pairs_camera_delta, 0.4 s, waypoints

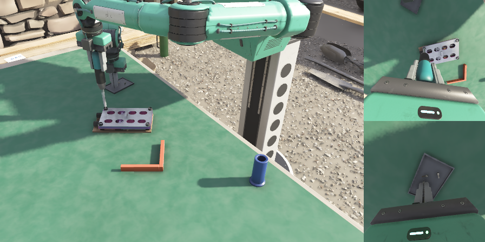R -291 -160 1481, 0 80 60, 99 7 -9, 2. L -290 -191 1188, 1 80 60, 91 24 -34, 34. Base. Camera 1527, 0 -80 -59

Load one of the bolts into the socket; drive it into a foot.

R: position x=+0 y=+0 z=+0 grip=-2 | L: position x=+0 y=+4 z=+4 rotation rx=-0.1 ry=+0.1 rz=+0.0 grip=-10
